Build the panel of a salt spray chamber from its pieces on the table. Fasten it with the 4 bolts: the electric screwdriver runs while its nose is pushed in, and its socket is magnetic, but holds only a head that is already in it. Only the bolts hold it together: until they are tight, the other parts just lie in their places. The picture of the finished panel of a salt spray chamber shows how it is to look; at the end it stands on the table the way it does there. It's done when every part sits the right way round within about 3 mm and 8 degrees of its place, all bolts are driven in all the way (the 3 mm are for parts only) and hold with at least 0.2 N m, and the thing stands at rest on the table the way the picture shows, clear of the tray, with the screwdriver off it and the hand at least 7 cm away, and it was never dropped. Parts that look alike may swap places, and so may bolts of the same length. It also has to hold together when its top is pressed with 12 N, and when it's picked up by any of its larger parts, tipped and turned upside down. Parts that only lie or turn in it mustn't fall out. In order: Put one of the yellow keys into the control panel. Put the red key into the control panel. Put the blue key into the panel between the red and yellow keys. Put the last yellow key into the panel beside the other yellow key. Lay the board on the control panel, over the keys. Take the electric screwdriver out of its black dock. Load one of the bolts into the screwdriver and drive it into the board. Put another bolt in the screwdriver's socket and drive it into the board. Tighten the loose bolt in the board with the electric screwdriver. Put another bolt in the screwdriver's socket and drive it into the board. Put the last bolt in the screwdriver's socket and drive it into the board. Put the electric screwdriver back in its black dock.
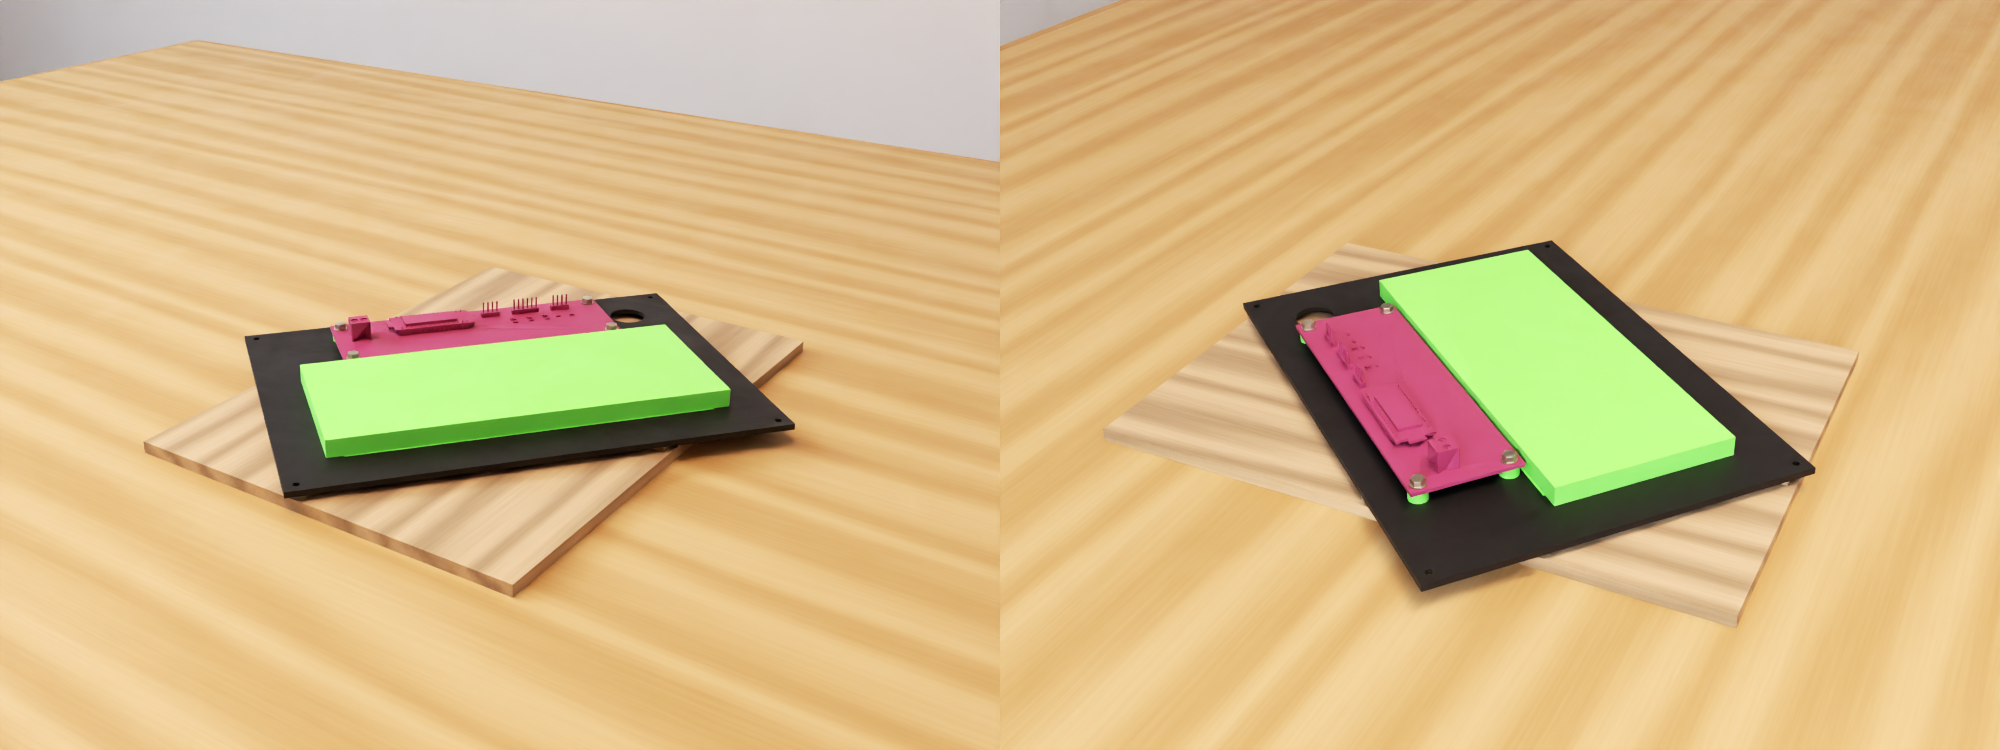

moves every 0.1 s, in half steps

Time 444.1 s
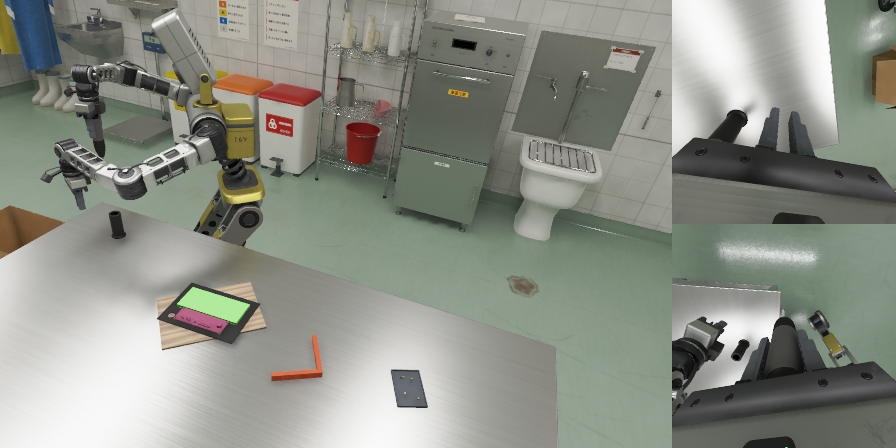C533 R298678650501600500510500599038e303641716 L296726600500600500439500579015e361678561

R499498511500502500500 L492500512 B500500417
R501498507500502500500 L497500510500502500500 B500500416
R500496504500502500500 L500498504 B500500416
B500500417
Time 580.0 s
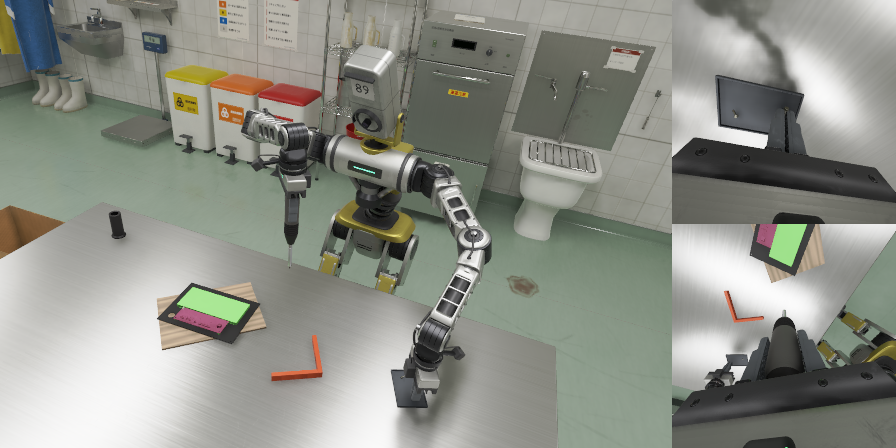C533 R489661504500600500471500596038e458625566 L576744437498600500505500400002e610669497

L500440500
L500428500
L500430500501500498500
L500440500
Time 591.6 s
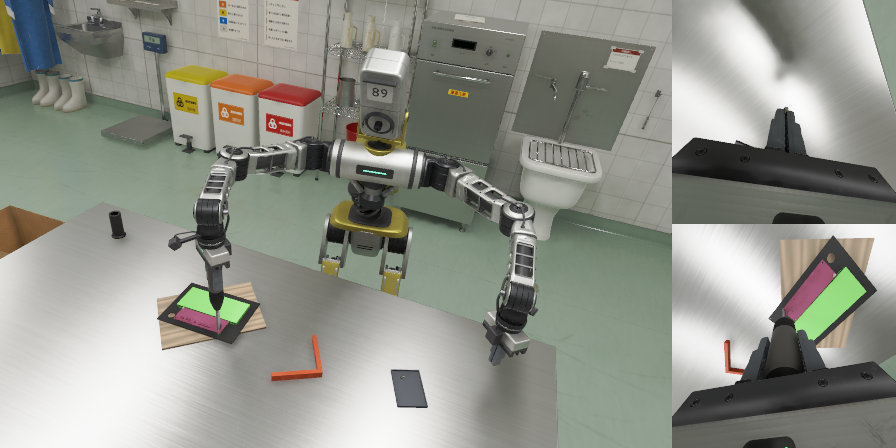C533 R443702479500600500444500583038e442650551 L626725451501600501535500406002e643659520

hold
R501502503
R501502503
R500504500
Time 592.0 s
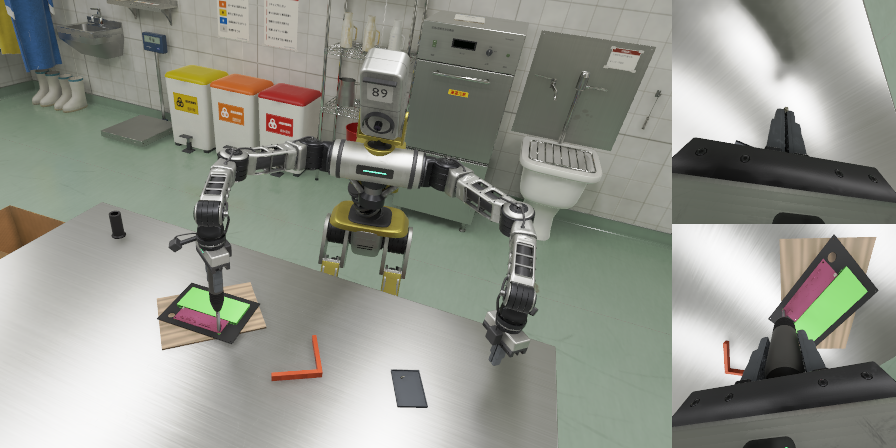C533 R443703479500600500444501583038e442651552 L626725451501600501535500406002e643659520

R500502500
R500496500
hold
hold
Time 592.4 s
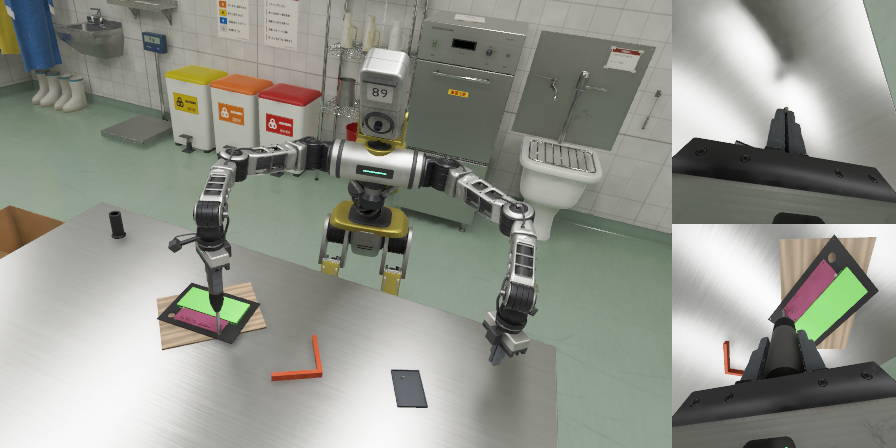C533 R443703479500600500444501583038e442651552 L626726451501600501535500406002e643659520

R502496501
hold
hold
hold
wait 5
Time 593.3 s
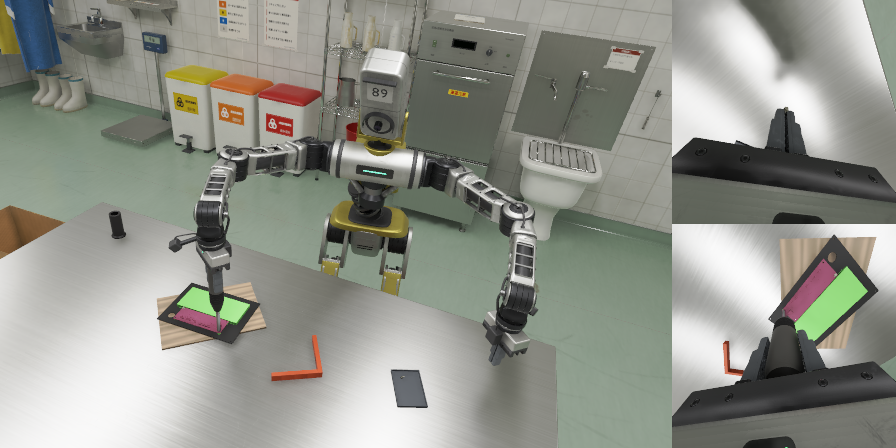C533 R443703479500600500444500583038e442651552 L626725451501600501535500406002e643659520

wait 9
R500498500
R500500500
R500502500
hold
R498504499
R499506497
R499508497
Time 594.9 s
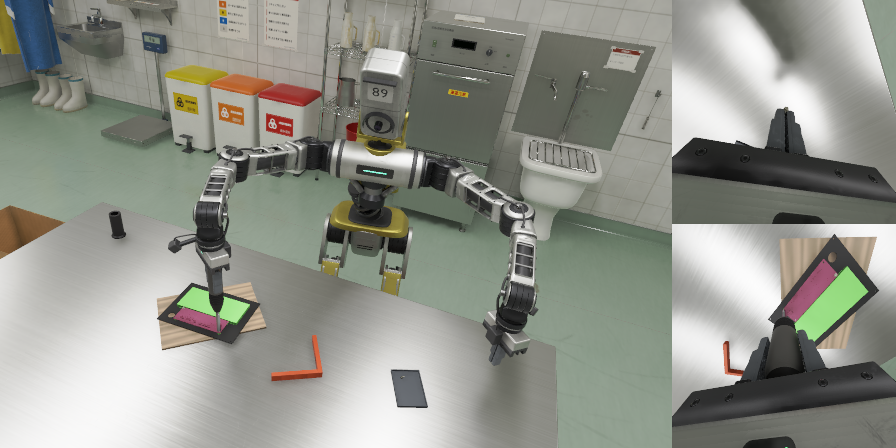C533 R443704479501600500444500583038e442651551 L626725451500600501535500406002e643659520

R501508498
R500508500
R500508500
R499510502
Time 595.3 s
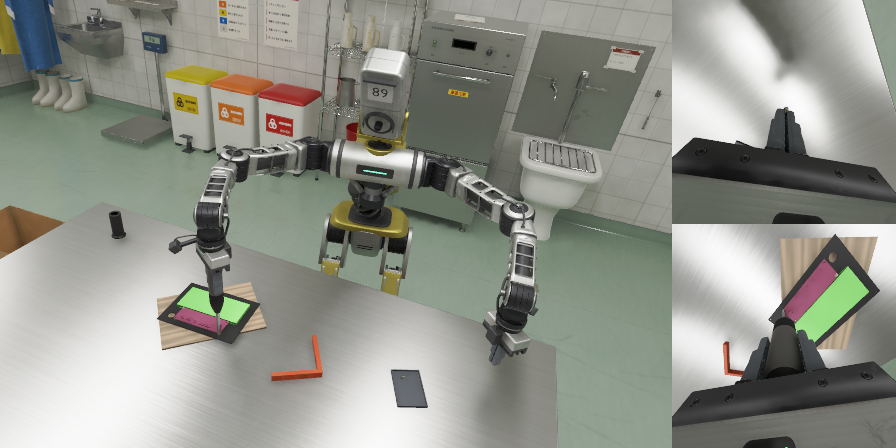C533 R443704479500600500444500583038e442651551 L626725452500600501535500406002e643659520

R499510502
hold
R497510501
hold
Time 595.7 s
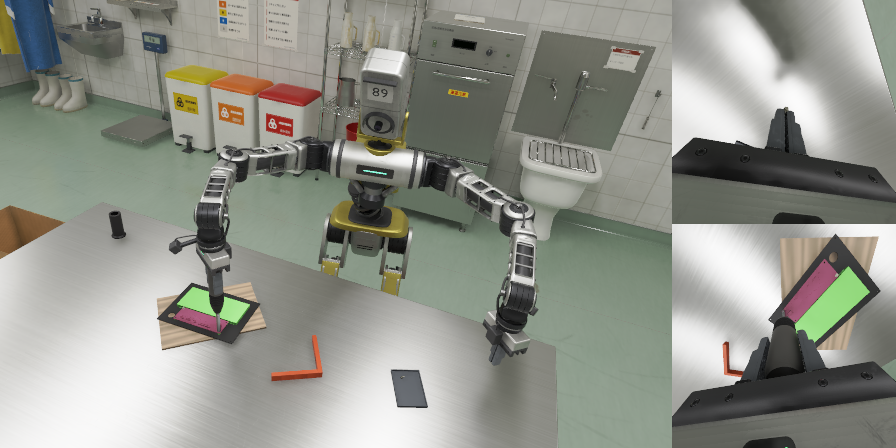C533 R443705479500600499443501583038e442652551 L626725452500600501535500406002e643659520

R497510501
hold
hold
hold
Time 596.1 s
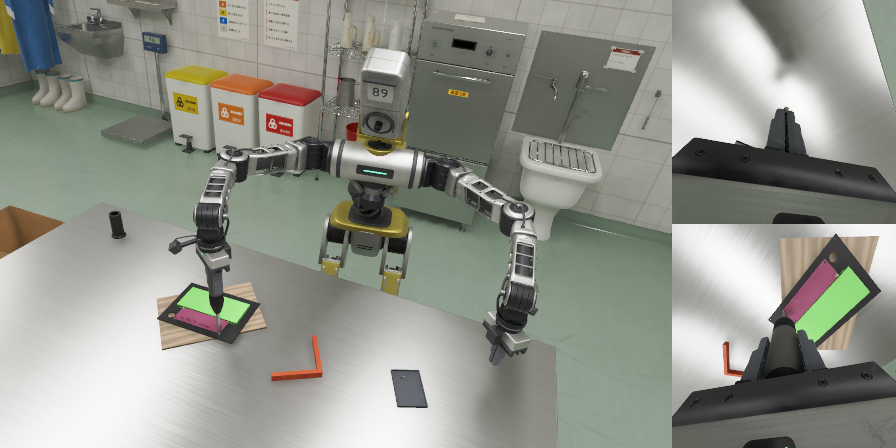C533 R443705479501600499444501583038e442652552 L626725451500600501535500406002e643659520

hold
hold
hold
R497510501
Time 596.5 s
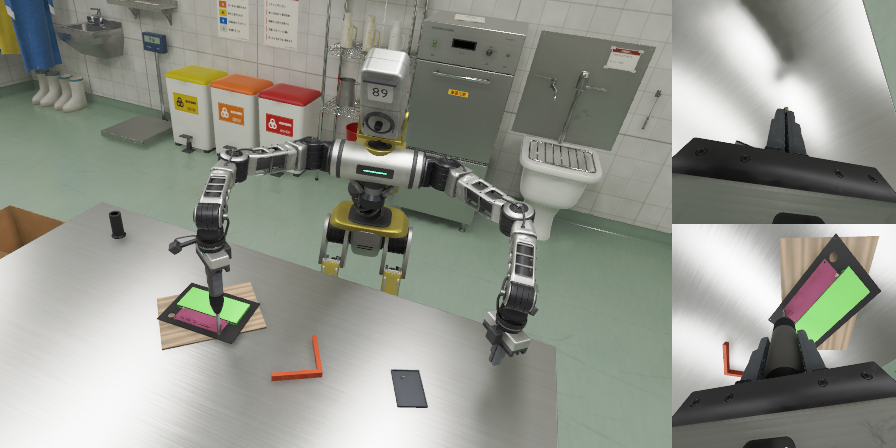C533 R443705479501600499444501583038e442652552 L626725451500600501535500406002e643659520

hold
hold
hold
hold
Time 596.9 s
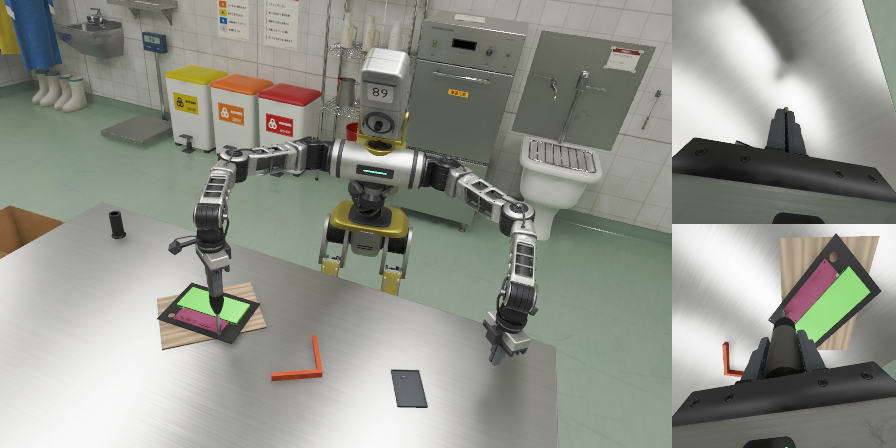C533 R443705479501600499444501583038e442652552 L626725451500600501535500406002e643659520

hold
hold
hold
hold
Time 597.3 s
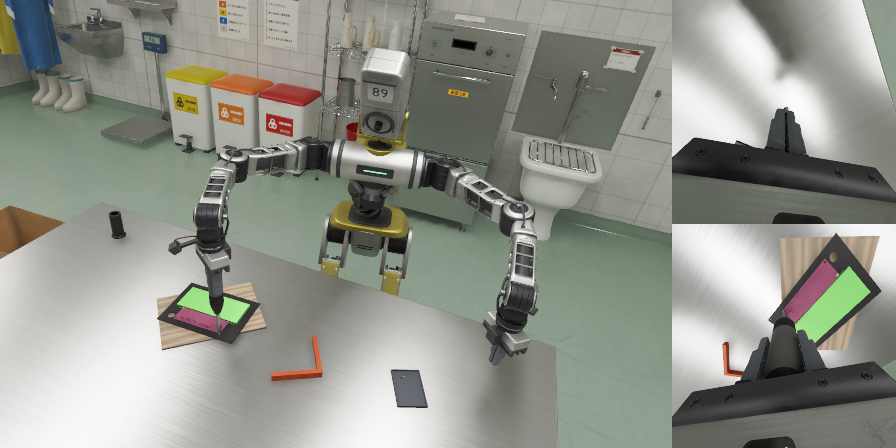C533 R443705479501600499444501583038e442652552 L626725451500600501535500406002e643659520

hold
hold
hold
hold
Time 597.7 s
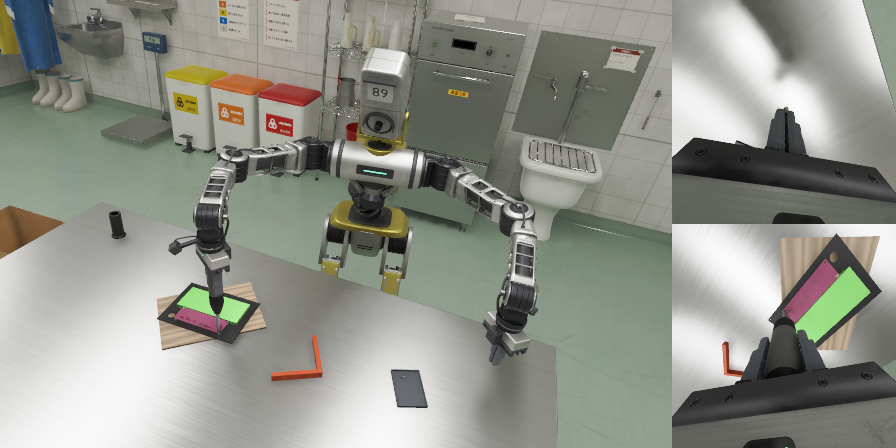C533 R443705479501600499443501582037e442652552 L626725451500600501535500406002e643659520

hold
hold
hold
R503504504500500504500
R510498507497500510500
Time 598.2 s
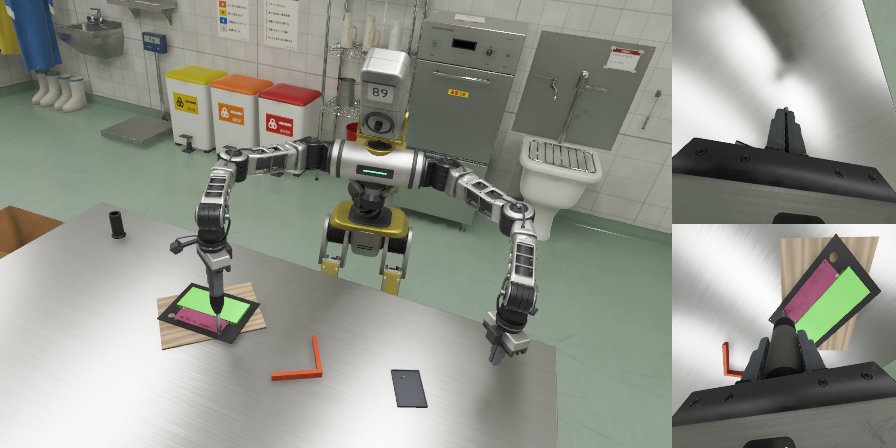C533 R444705479499600499443501582037e442652552 L626725451500600501535500406002e643659520

R519498512494500517500
R529498517491502522500
R537502521489502526500
R539504520490500529500
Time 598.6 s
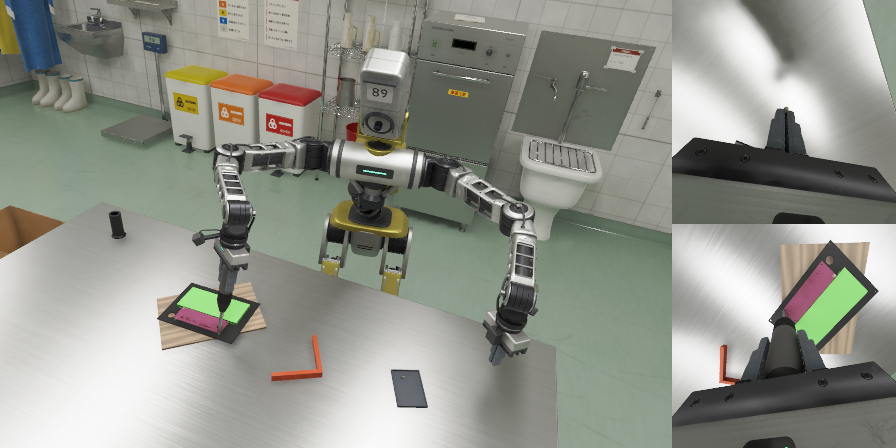C533 R450705483482598490444498583037e438650556 L626725451500600501535500406002e643659520

R539506520490500529500
R536508518491500527500
R527504513492500521500
R518498509496502513500
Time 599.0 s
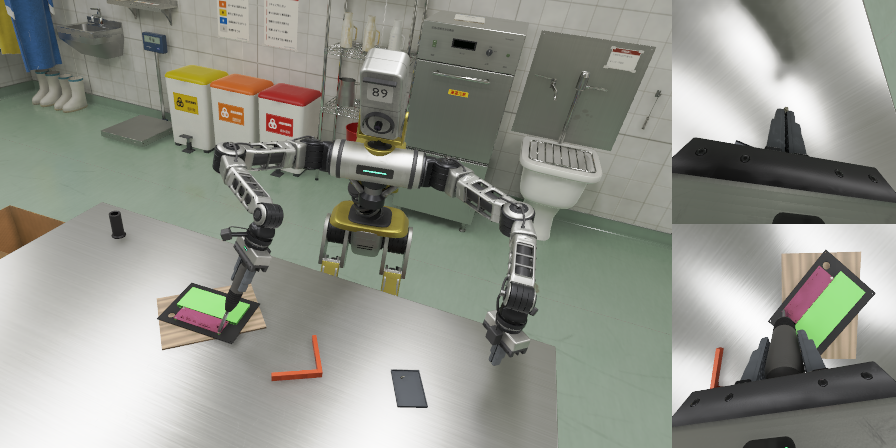C533 R457707486465592483444494583037e438648556 L626725451501600501535500406002e643659520

R510492507499502506500
R504486504
R502486501
R501490498499500502500
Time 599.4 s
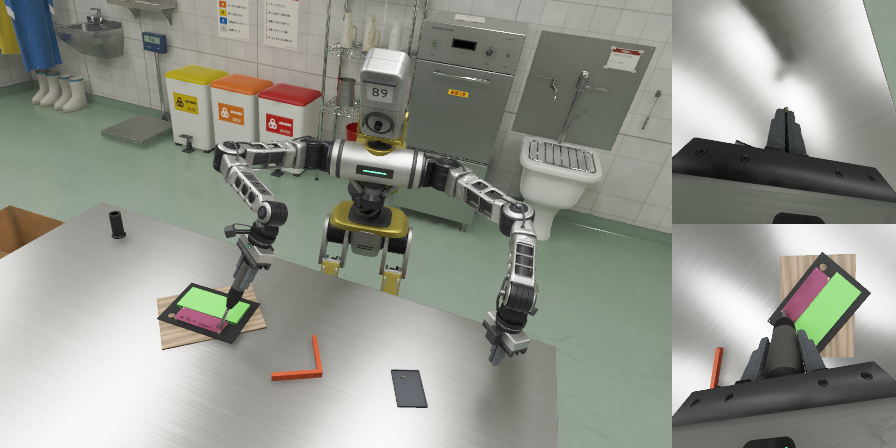C533 R458705486464592484445493583037e439648556 L626725451501600501535500406002e643659520

hold
hold
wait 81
R502494501
R502486501
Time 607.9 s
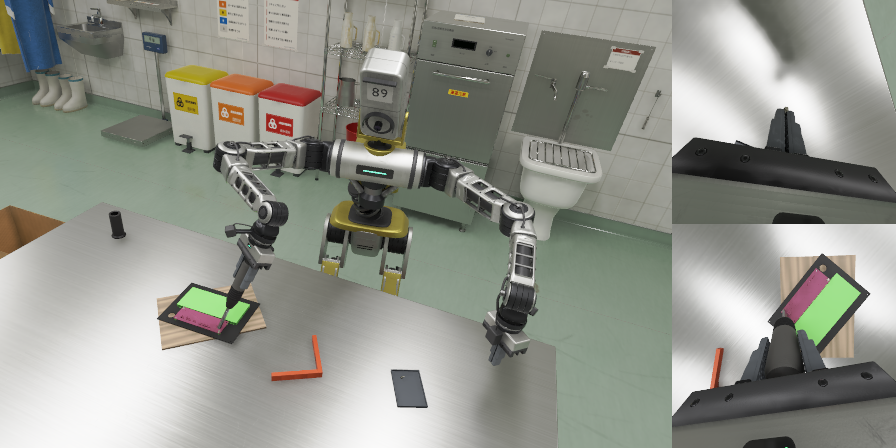C533 R458704486463591484445493583037e439647556 L626725451501600501535500406002e643659520

R502474501
R497456501502500496500
R489442504504500493500
R468432511505500489500
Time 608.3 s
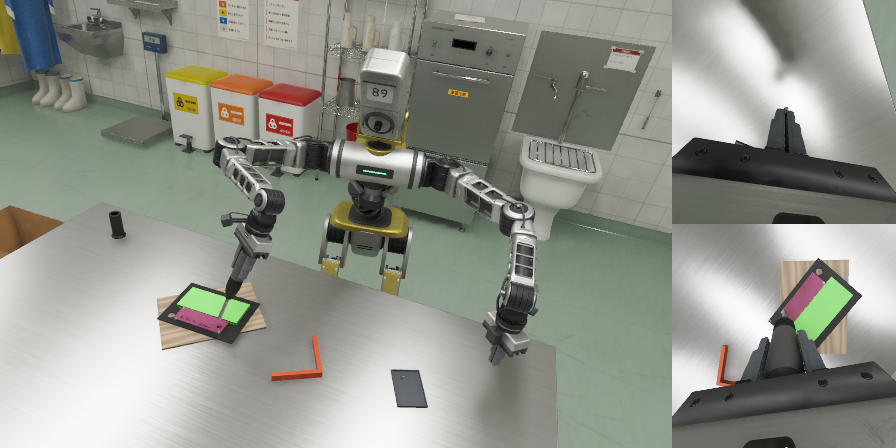C533 R456695487467593485445493583037e439645557 L626726451500600501535500406002e643659520

R445432517505500485500
R419448522507500481500
R405470524510500480500
R400492526510500480500
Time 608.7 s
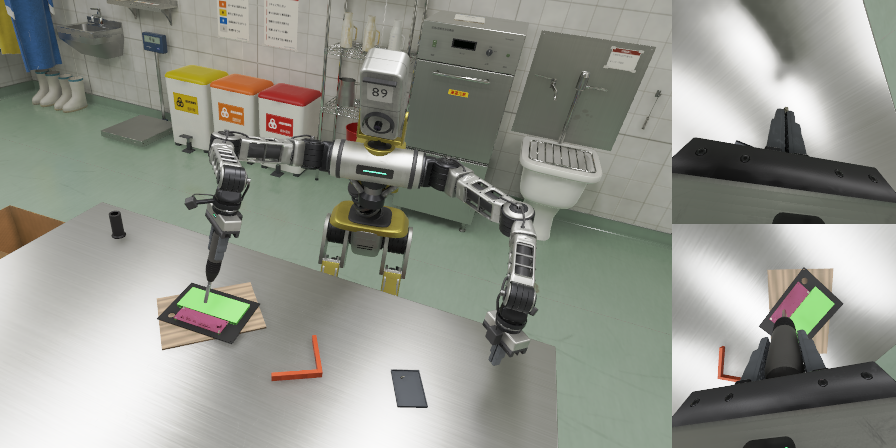C533 R439686491481598491444496583037e434643565 L626725451500600501535500406002e643659520

R402508529510500480500
R406526531510500480500
R413538526507500481500e488514514
R428546520505500485500
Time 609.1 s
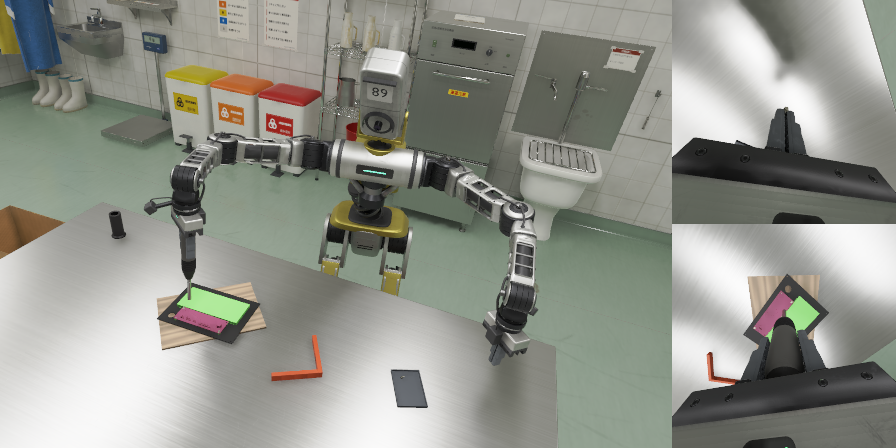C533 R419693497496600497444500583037e430647570 L626725451501600501535500406002e643659520

R444546514505500489500
R468538511504500493500
R486524506
R496510503500500500500
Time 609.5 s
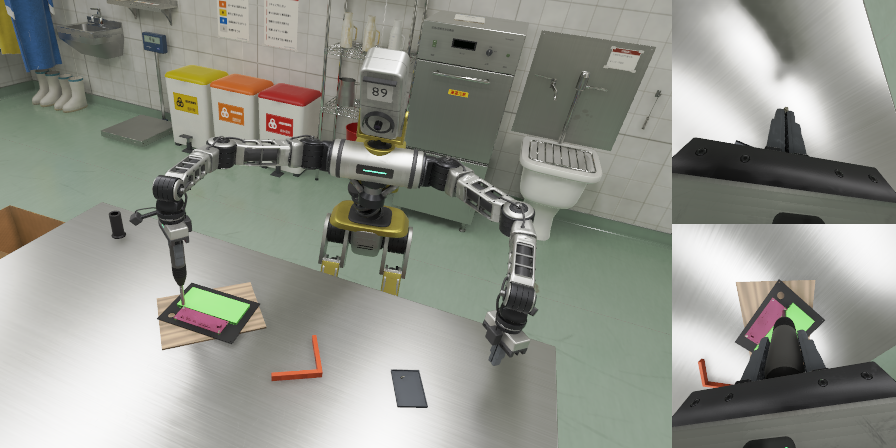C533 R413700499500600499444501583037e429650570 L626725451501600501535500406002e643659520

hold
hold
hold
hold
hold
hold
R500496500
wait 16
R502500501
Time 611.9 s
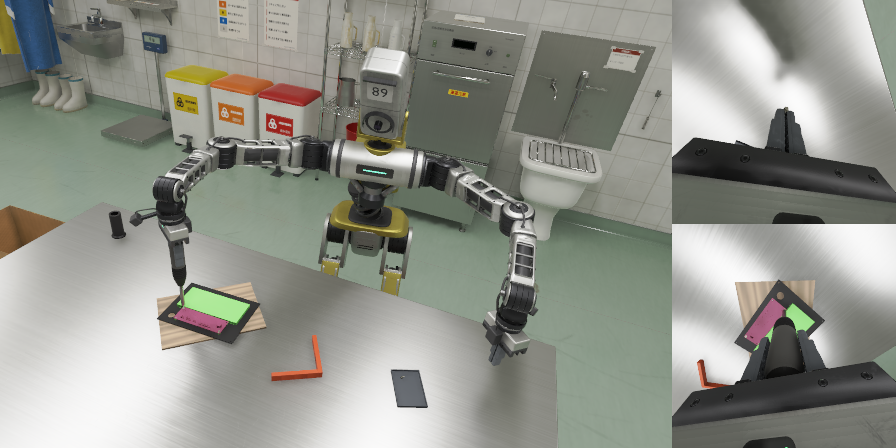C533 R413701499500600500444500583037e429651570 L626725451501600501535500406002e643659520

R502506501
R500512500
R500512500
R500510500
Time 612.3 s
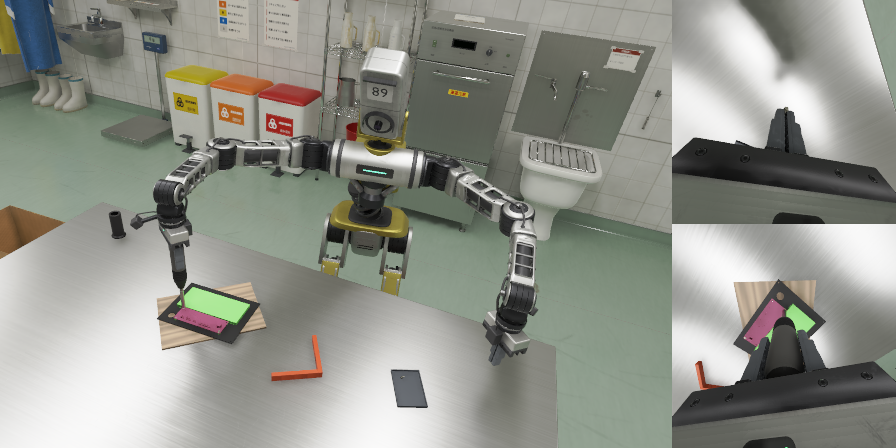C533 R413703499500600500444500583037e429652570 L626725451501600501535500406002e643659520

R500506500
R499508502501500498500
hold
R499506502
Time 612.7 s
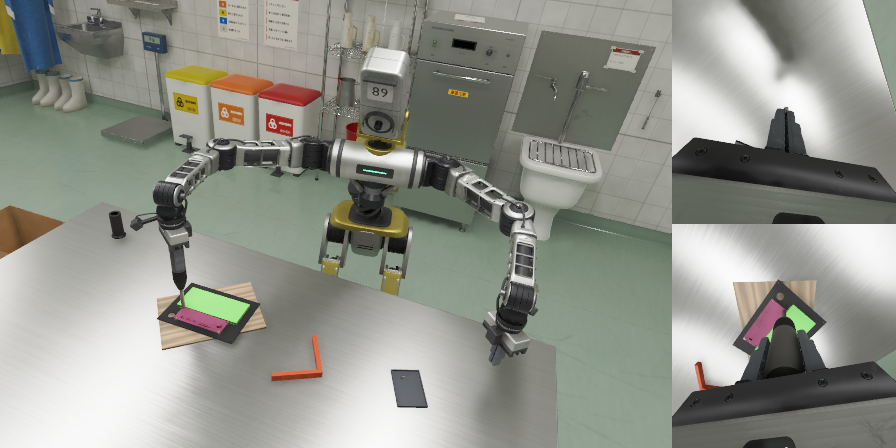C533 R413704499500600500444500583037e429652570 L626725451500600501535500406002e643659520

R502506501
R502508501
R500508500
R500510500
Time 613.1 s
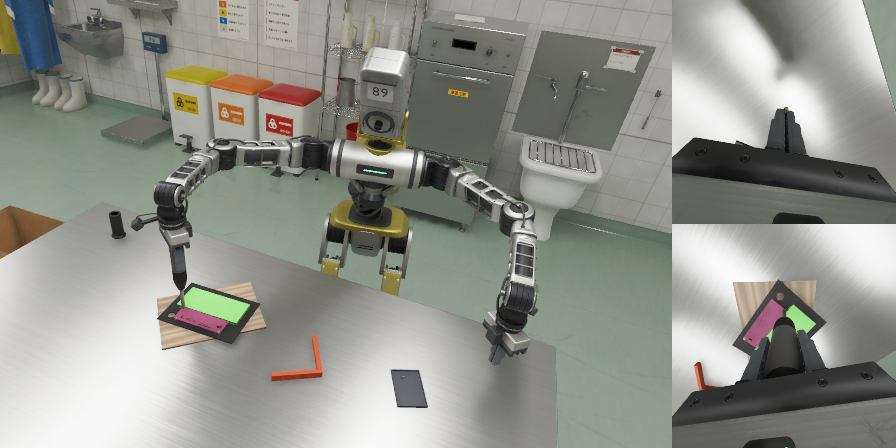C533 R413704499500600500444500583037e429652570 L626725451500600501535500406002e643659520

R500510500
R500510500
R500510500
R500510500
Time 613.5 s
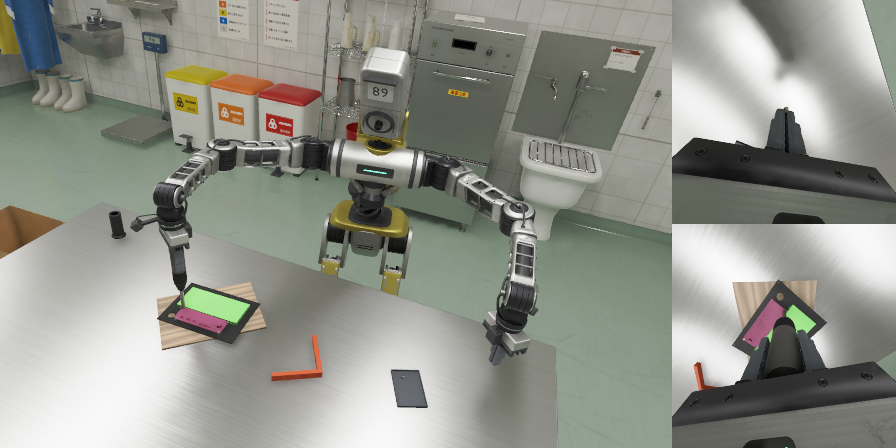C533 R413705499500600500444500583037e429652569 L626725451500600501535500406002e643659520

hold
hold
hold
hold
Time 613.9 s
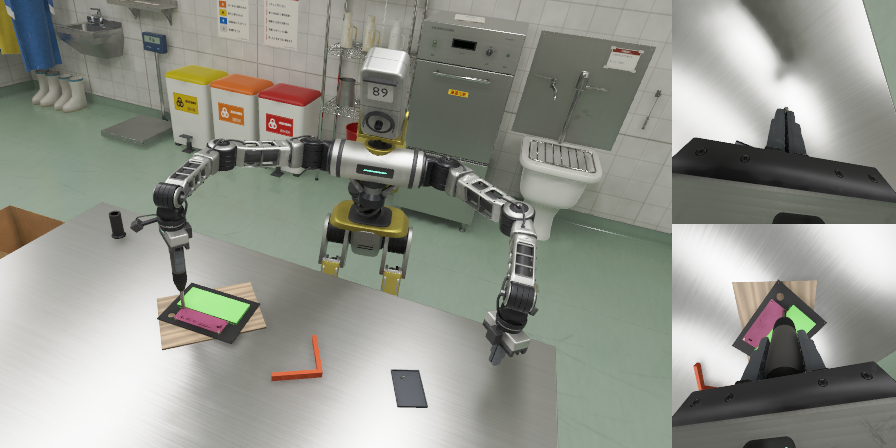C533 R413705499500600500444500583037e429652569 L626725451500600501535500406002e643659520

hold
hold
hold
hold
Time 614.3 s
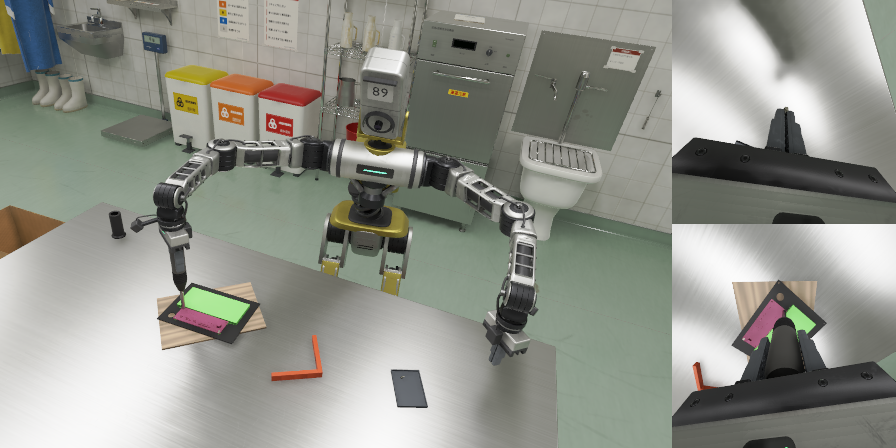C533 R413705499500600500443500582037e429652569 L626725451500600501535500406002e643659520

R500510500
R500506500
hold
R500508500
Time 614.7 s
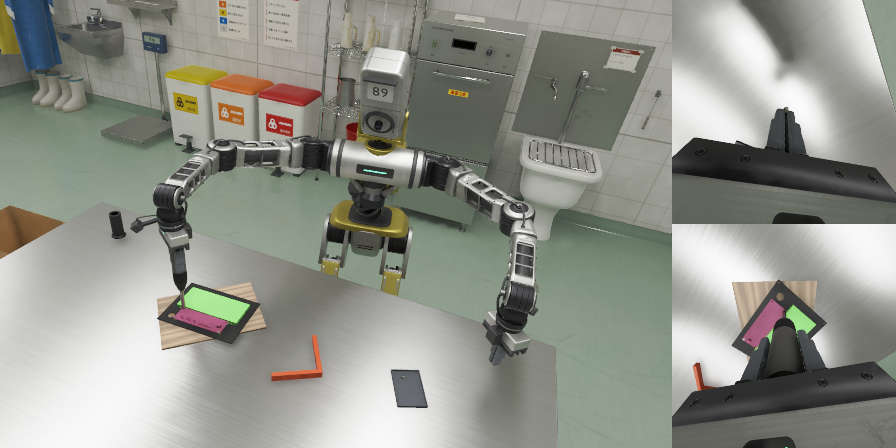C533 R413705499500600500443500582037e429652569 L626725451500600501535500406002e643659520

hold
R500502500
R500502500
R500506500
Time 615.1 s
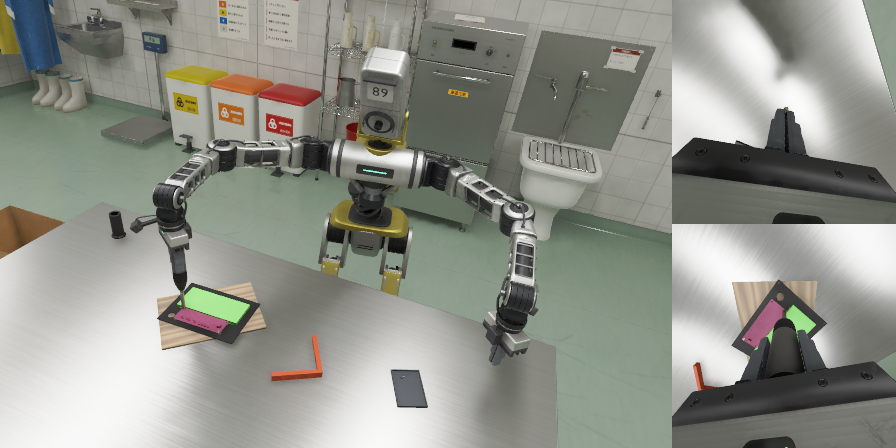C533 R413705499500600500444500583038e429652569 L626725451500600501535500406002e643659520

R500504500
hold
hold
hold
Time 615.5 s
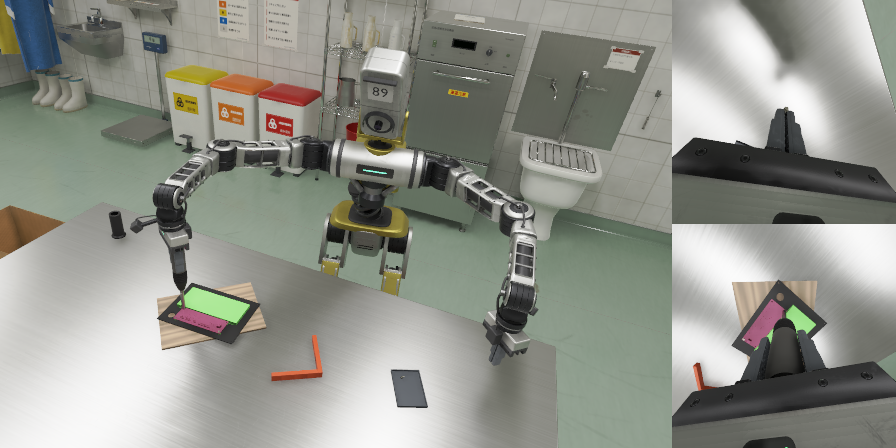C533 R413705499500600500444500583037e429653569 L626725451500600501535500406002e643659520

hold
hold
hold
hold
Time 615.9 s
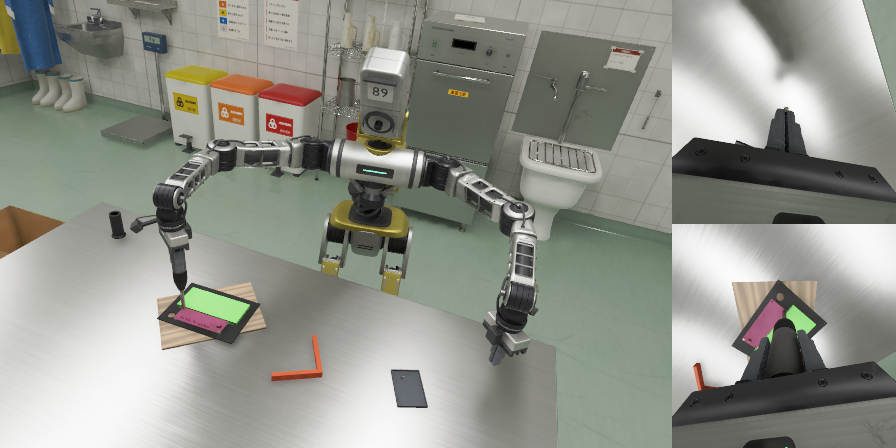C533 R413705499500600500444500583037e429653569 L626725451500600501535500406002e643659520

hold
hold
R502504501
hold
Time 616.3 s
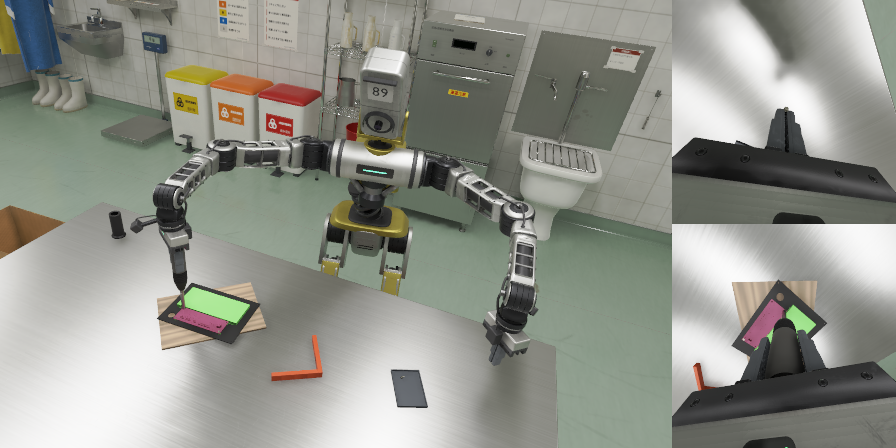C533 R413706499500600500444500583037e429653569 L626725451500600501535500406002e643659520

hold
hold
hold
hold
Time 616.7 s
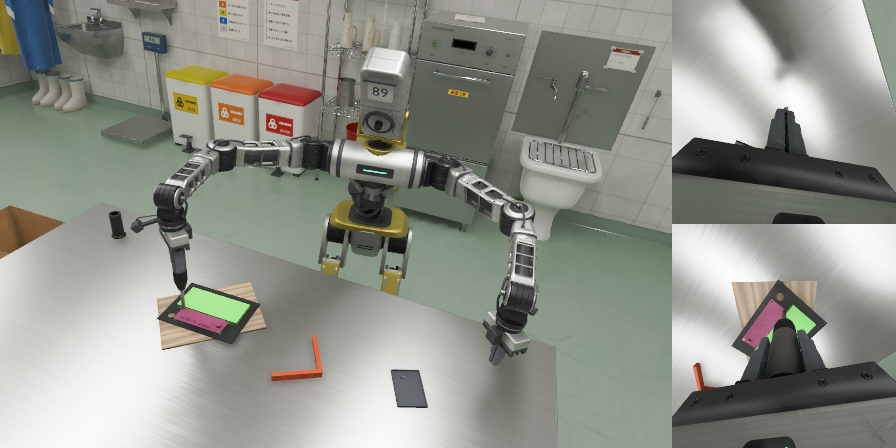C533 R413706499500600500444500583037e429653569 L626725451500600501535500406002e643659520

hold
hold
hold
hold
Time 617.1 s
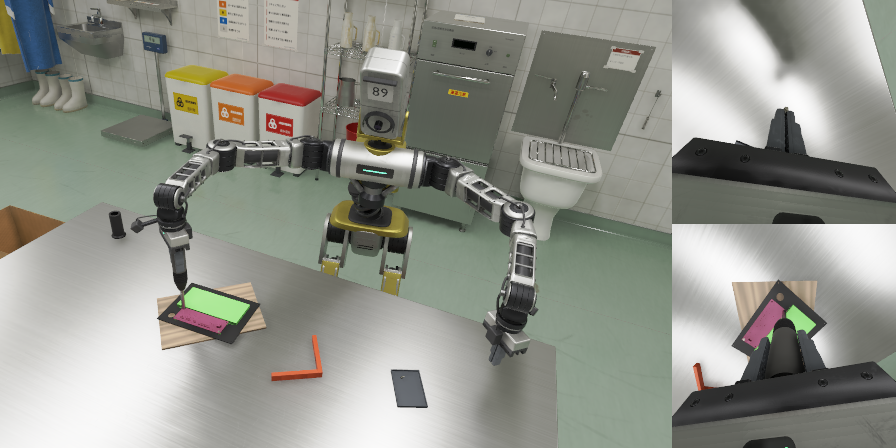C533 R413706499500600500444500583037e429653569 L626725451500600501535500406002e643659520

hold
R500506500
hold
hold
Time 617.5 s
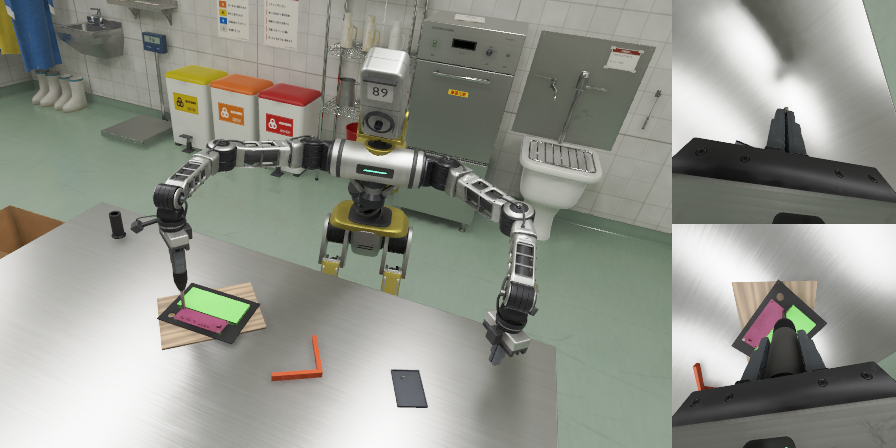C533 R413706499500600500444500583037e429653569 L626725451500600501535500406002e643659520

hold
hold
R500508500
R500504500
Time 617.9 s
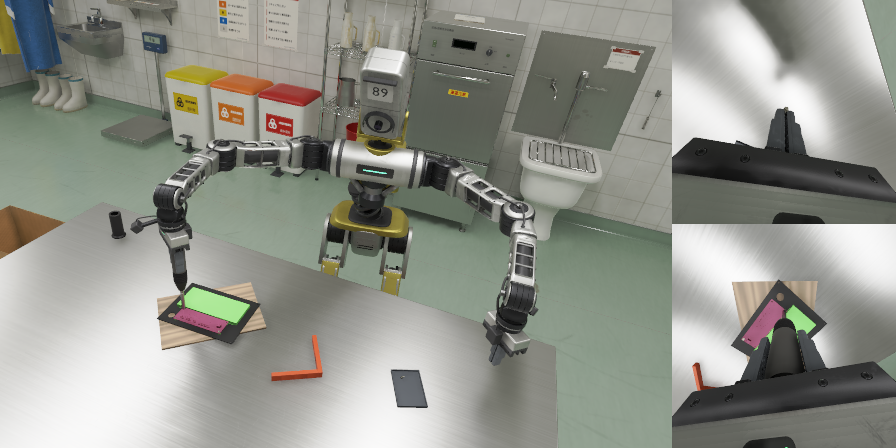C533 R413706499500600500443500582038e429653569 L626725451500600501535500406002e643659520

hold
hold
hold
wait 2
R504500504498500504500
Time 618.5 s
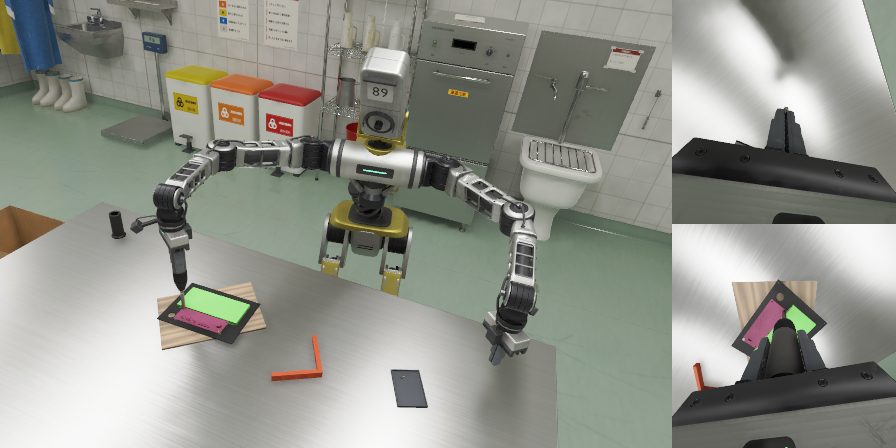C533 R413706499500600500444500583038e429653569 L626725451500600501535500406002e643659520

R509496509494500508500
R516494517489500513500
R521496524485500517500
R529500528482500522500
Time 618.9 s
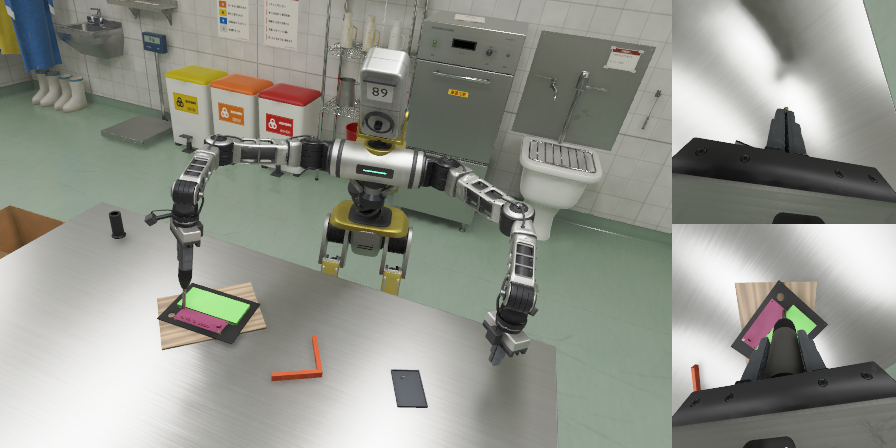C533 R417705503489599490443502582038e425653579 L626725451500600501535500406002e643659520

R531502531481500524500
R531504531483500525500
R530506529484502523500
R524502523489502517500
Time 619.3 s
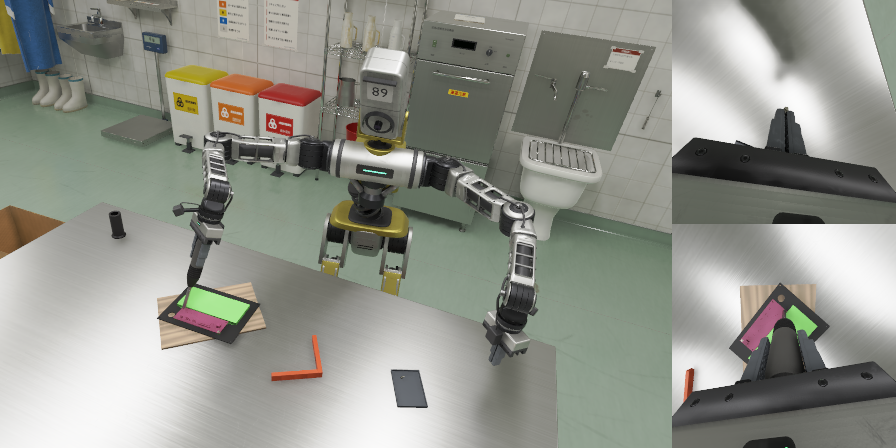C533 R424707509472593477443504582038e422655591 L626725451500600501535500406002e643659520

R519496516492500512500
R512490508
R505486503
R503486499
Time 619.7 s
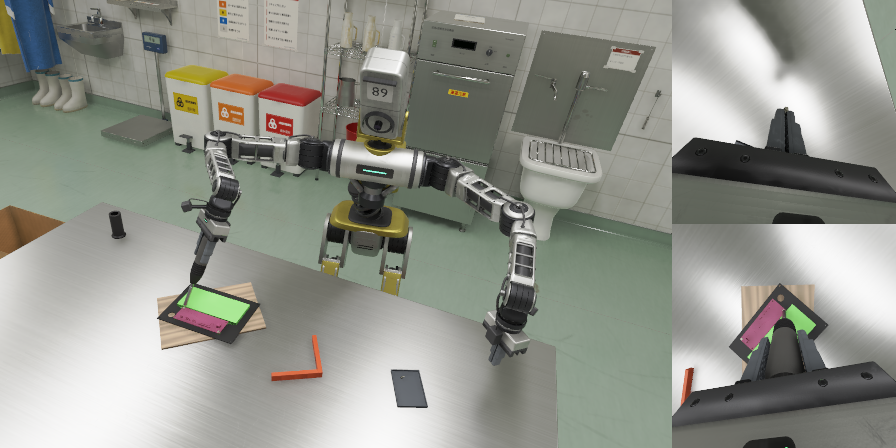C533 R426706511469592475443503582038e422655594 L626725451501600501535500406002e643659520

hold
hold
hold
hold
hold
hold
hold
hold
hold
hold
R500496500
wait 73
R500492500 L495500502499504502500
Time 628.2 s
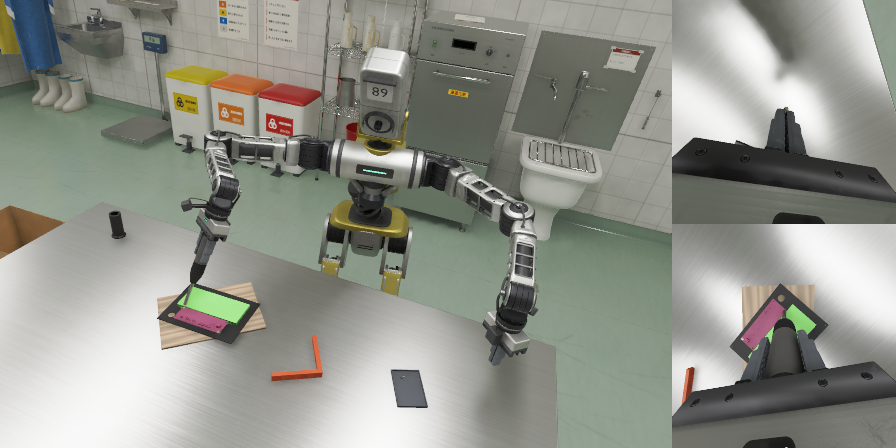C533 R426705510469592475443503582038e422655593 L626725451501600501535500406002e643659520

R500484500 L484500505500510504500
R504468500 L463502511500522509500
R512450499501500498500 L439504519499540515500
R525436495504500497500 L418506526497560523500
